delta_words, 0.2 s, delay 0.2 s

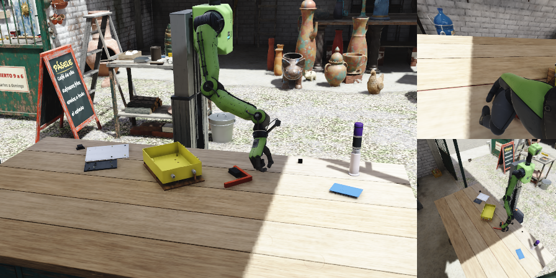R 223 776 1606, 41 90 -17, -67 16 -72, 3, tips 18 34 107, 18 60 108, 7 44 74, -10 41 66. Base. Camera 1590, -1 37 93, 100 3 0

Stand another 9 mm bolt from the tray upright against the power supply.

R left 73 down 4 near 65 tipnear 11 ccw 7 tipright 4t500500500i500500500m500500500r500500499 B500500500
